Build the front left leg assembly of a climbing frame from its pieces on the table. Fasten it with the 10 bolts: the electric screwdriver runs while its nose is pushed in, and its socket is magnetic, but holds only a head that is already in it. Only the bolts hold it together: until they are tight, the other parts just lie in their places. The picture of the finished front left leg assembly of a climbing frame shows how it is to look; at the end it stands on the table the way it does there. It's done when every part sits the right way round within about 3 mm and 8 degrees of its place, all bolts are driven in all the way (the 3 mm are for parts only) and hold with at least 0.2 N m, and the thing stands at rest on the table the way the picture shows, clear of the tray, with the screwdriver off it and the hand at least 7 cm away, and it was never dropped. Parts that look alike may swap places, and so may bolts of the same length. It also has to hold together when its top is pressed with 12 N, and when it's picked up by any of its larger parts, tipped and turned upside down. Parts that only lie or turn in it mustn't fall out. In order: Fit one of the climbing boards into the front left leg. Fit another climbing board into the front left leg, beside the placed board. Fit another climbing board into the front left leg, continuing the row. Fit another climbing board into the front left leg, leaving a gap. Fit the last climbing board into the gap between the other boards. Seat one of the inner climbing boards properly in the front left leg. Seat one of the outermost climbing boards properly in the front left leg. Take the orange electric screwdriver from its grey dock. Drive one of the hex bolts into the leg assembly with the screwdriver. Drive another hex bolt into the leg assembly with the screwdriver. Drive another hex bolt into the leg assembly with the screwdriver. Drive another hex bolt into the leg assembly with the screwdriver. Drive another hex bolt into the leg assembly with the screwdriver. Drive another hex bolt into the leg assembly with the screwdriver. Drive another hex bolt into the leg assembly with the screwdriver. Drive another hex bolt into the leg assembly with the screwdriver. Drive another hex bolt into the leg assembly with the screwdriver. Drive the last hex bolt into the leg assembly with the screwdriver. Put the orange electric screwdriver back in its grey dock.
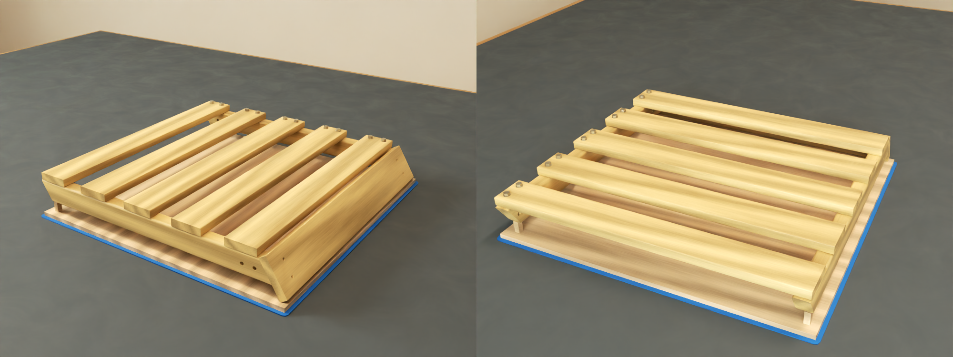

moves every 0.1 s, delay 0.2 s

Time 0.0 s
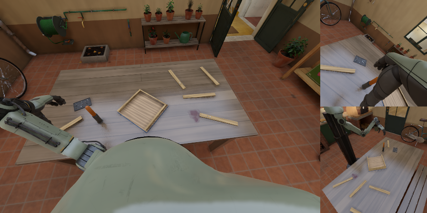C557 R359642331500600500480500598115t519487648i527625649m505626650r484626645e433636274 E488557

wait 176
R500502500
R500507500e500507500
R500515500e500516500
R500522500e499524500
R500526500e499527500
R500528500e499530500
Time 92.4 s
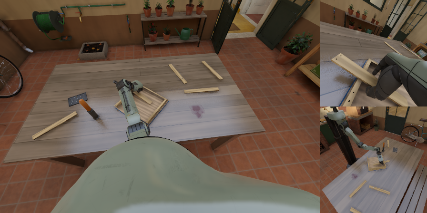C557 R450698418487598512560498580025t520525648i520587650m508552589r487548579e475644304 E488557

Rt499503500i500494500
Rt500503500
Rt500503500i501494500
Ri501496499
Rt501508498i502491497m500500497r500501497
Rt501513497i502486496m500500496r500500496
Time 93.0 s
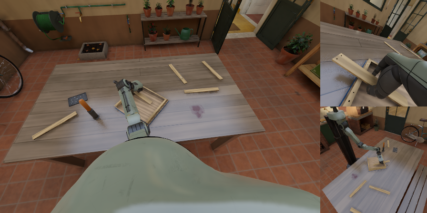C557 R450698418487598512560498580018t519529649i520580651m508553589r487548579e475644304 E488557

Rt501514497
Rm500500496r500500497
Rm500500496r500500497
Rm500500496r500500497
Rm500500496r500501497
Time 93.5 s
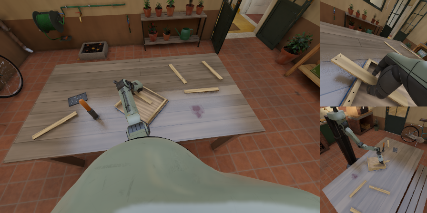C557 R450698418487598512560498580017t519530648i521579650m508553584r487549575e475644304 E488557

Rm500500496r500501497
Rt502514497r500501497
Rm500500497r500501497
Rm500501497
Rr500501498
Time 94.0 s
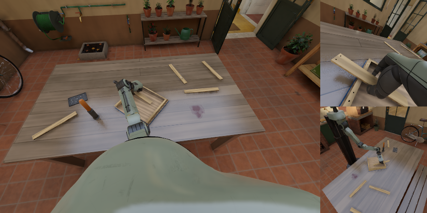C557 R450698418487598512560498580017t519530648i521579650m508553579r487550570e475644304 E488557

Rr500501499
R500499500
R500498500
R500495500
R500492500
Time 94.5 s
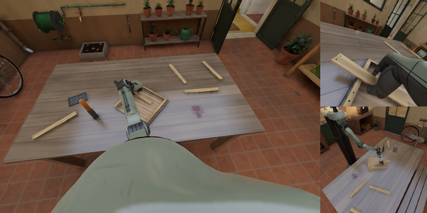C557 R450698418487598512560498580017t520530648i521579650m508554576r487551568e475644304 E488557

R500487499
R500482500
R500482500
R500484500
R500489500
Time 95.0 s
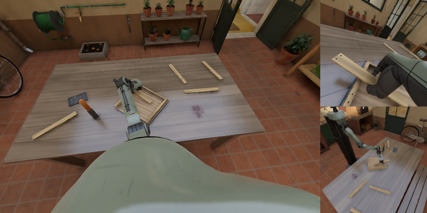C557 R450693418487598513560498580017t520530648i521579650m508554576r487551568e475644304 E488557

R500493500
R500496500
hold
hold
hold
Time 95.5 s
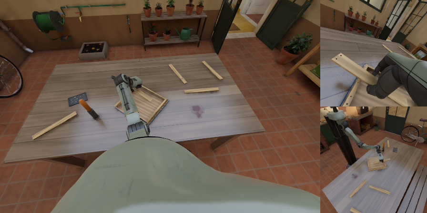C557 R450687418487598512560498580017t520530648i521579650m508554576r487551568e475644304 E488557

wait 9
Rt502514497
hold
hold
R500499498
R499498493499500500500
R497497486499500499500
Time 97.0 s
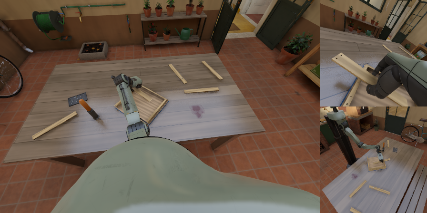C557 R450687418487598512560498580017t520530648i521579650m508554576r487551568e475644304 E488557

R496495475498500498500
R494494465497500497500
R493495457497500496500
R492498452496500495500
R493501451496500495500
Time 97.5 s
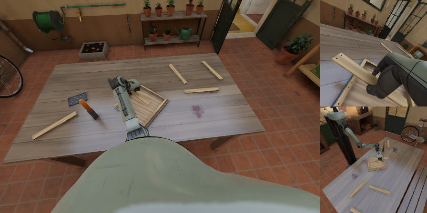C557 R448685405490599510560498580017t520530648i521579650m508554576r487551568e475648298 E488557

R492503451496500496500
R492506450496500496500
R493508453496500496500
R494510461496500496500
R496510472496500497500
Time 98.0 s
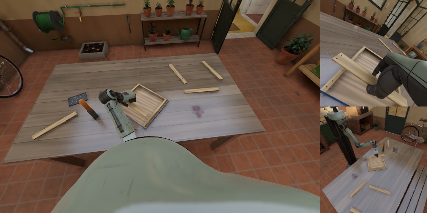C557 R444687375498600504560498580017t520530648i521579650m508554576r487551568e476658278 E488557

R497508484
R499504493
R499501497
hold
R500500500
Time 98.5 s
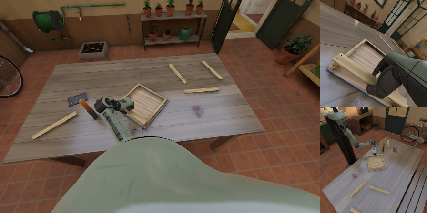C557 R443690367501600501560498580017t520530648i521579650m508554576r487551568e477659274 E488557

hold
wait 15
Ri501488497
hold
hold
hold
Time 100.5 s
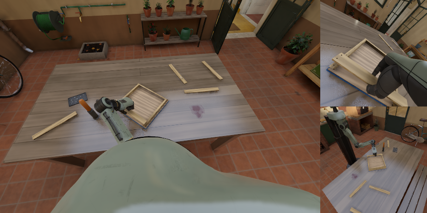C557 R443690367501600501560499580017t520530648i520579650m508554576r487551568e477659274 E488557

hold
Rt501513497
R500502500t501510498i502490498
R499505500t500509498i501492498
R499509500500499499500t500508498
R500513500i501493498
R500513500499499500500t501507499i501493499
R500509500i501494499
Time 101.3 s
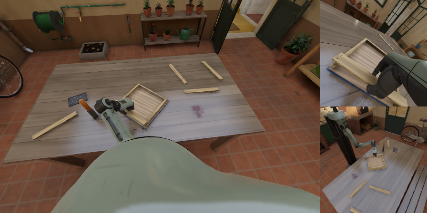C557 R443693367502600501559498580017t520530648i520580650m508554576r487551568e478660273 E488557

R500505500t501506499
R500503500
Rt500506499m500500501
Rr500500501
hold
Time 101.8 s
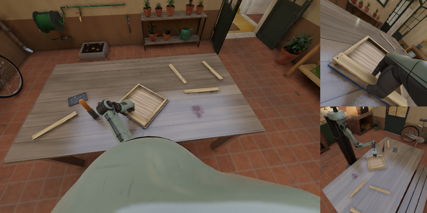C557 R443697367502600500559499581018t520530648i520580650m508554576r487551568e478660273 E488557

Rm500500501
hold
hold
hold
hold
hold
hold
Ri501494499
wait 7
Rt500504499i500496499
Rt500501500i500499500
Rt500499500i500501500
hold
Rt500499500i500501500
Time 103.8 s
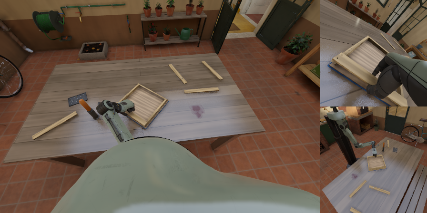C557 R443697367502600500559499581020t520529649i520581650m508554577r487551569e478660273 E488557

Rt500499500i500501500
Rt500496500i500504500
Rt500497500i499504500m500499504r500498504
Rt500499500m500499508r500498507
Rm500499509r500498508
Rm500500503r500499506
Rm500500503r500499504
Rm500500503
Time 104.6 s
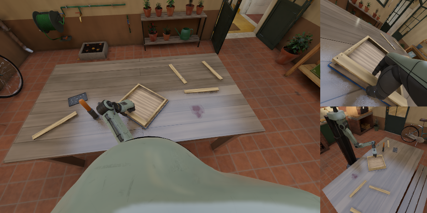C557 R443697367502600500559499581024t520526649i520586650m508552584r487549575e478660273 E488557

Rm500500503
Rm500500503r500500501
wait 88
R500499500
R500497500
R500493500
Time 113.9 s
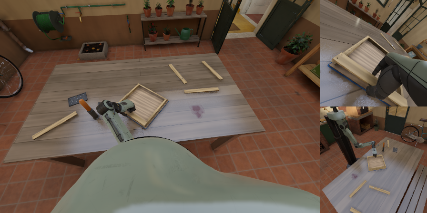C557 R443697367502600500559499581023t520526649i520586650m508552590r487548580e478660273 E488557

R500489499
R499483499
R499479499
R499478500
R499480500
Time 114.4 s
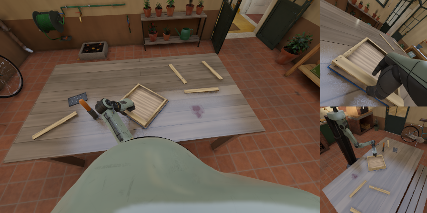C557 R443690367502600500559499581023t520526649i520586650m508552590r487548580e477659274 E488557

R500485500
R500490500
R501495500
hold
R500500500
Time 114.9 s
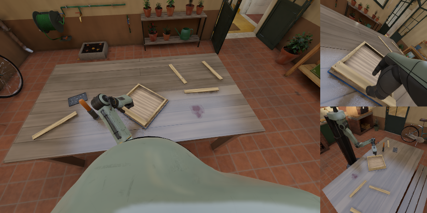C557 R442682366502600500559499581023t520526649i520586650m508552590r487548580e476658276 E488557

hold
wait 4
R501500501 B502500496
R506500503500501500500 B506500486
R514500506500503500500 B511500474
R520501509500504500500 B515500464
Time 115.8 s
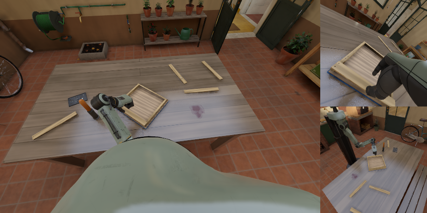C557 R443682367502600500559499581023t520526649i520586650m508552590r487548580e475658276 E488557

R523501510500505500500 B519499455
R521500509500504500500 B522499447
R519500507500504500500 B524499443
R514500505500503500500 B525499440
R510500503500502500500 B525498438
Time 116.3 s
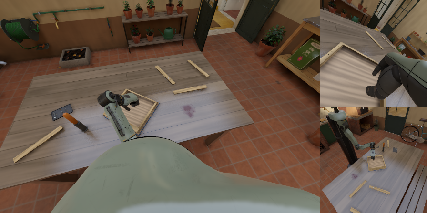C557 R452682371502600500565499576023t520526649i520586650m508552590r487548580e478658278 E488557

R506500502 B525498440
R501500500 B524499445
R494499497500499499500 B521499452
R489499496500498499500 B518499458
R487499495501497500500 B514499467
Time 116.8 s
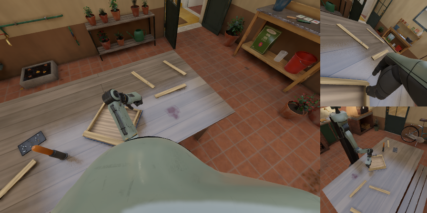C557 R457682372501600500567499574023t520526649i520586650m508552590r487548580e479658278 E488557

R483500493501496500500 B509500478
R479500491500496500500 B504500490
R477499490500496500500
R481499491500496500500
R488500494500497500500
